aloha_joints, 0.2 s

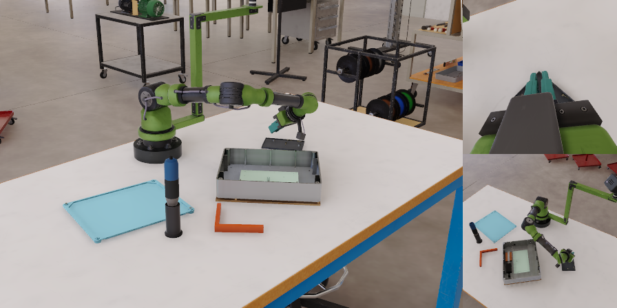R joints -8 78 70 76 -52 99 -134, 210 383 56, -76 9 -64, 12 99 0, 11. Camera 1523 -1155 803, -65 65 -39, 71 71 0
[-0.147, 1.356, 1.224, 1.331, -0.915, 1.726, -2.346, 0.12]

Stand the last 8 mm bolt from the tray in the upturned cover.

[-0.153, 1.374, 1.212, 1.329, -0.918, 1.707, -2.347, 0.12]
